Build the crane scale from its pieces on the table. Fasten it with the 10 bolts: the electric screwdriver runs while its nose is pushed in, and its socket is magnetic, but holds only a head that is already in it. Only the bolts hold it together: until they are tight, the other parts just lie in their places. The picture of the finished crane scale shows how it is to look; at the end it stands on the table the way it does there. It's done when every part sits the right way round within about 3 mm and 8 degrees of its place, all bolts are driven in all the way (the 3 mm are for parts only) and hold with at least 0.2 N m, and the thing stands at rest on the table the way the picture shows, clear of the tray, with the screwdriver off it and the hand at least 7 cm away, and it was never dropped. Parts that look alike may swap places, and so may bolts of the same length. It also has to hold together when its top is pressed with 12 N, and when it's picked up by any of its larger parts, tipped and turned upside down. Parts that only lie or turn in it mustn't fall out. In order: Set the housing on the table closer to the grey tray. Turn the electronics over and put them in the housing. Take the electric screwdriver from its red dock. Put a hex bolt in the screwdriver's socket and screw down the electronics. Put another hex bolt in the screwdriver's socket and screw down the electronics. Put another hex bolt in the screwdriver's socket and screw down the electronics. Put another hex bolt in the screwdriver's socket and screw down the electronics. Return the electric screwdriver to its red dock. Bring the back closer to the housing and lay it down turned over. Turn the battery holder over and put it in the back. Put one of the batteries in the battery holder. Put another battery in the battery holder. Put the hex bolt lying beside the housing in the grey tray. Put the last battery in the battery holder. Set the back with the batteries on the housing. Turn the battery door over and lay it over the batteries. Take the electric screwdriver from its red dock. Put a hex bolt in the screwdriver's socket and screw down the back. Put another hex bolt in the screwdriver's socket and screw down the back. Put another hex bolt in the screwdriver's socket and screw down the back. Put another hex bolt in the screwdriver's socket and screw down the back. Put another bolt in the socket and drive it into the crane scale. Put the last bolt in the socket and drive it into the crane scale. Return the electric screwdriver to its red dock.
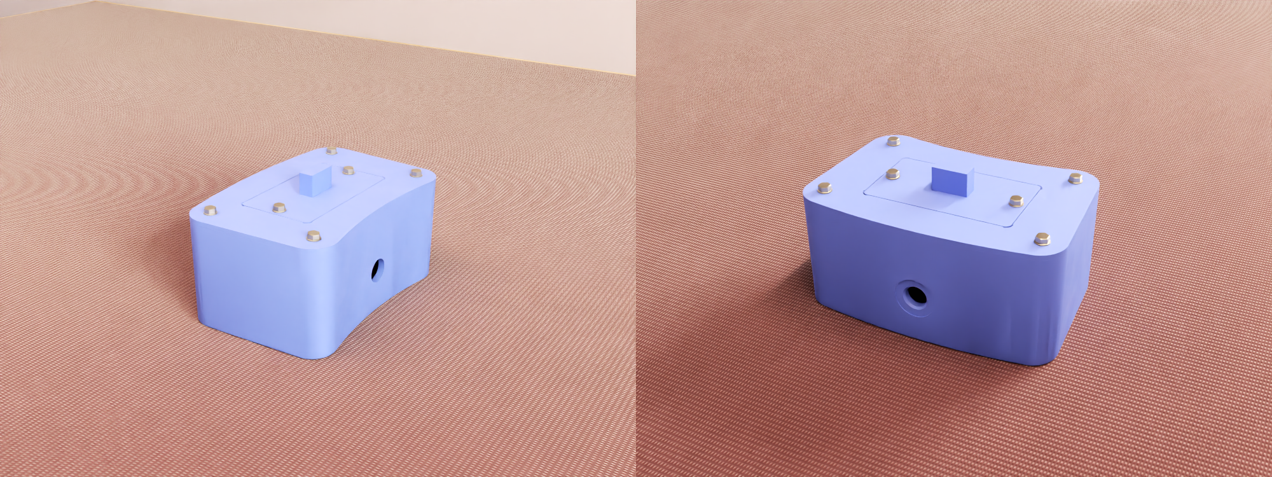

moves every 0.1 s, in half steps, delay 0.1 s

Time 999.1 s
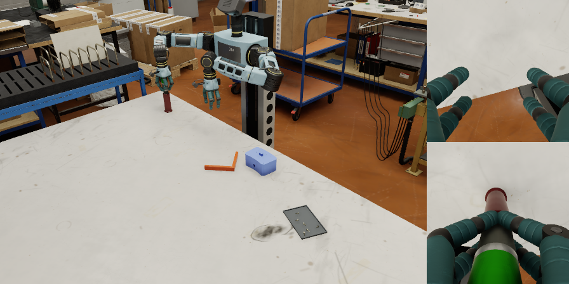C531 R417699739497600503425496566000t519494626i519506627m481514630r481484630e413649813 L483693668502600501467500595060t518538631i519462631m481462631r481538631e555661654

R504464499
R504456499
R502444498
R500428500
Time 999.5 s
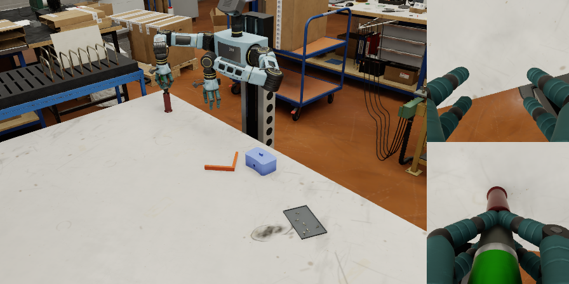C531 R417694739497600502425496566000t519494626i519506627m481514630r481484630e413648812 L483693667502600501467500595060t518538631i519462631m481462631r481538631e555661654

R498412500
R498402502
R500396502e514448489
R504402503e518438491
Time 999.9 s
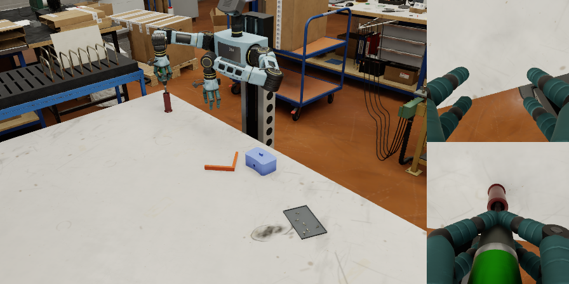C531 R417682738497600502425496566000t519494626i519506627m481514630r481484630e414643811 L483693667502600501467500595060t518538631i519462631m481462631r481538631e555661654

R503414505e522436494
R503436505
Re513468498
R502482502
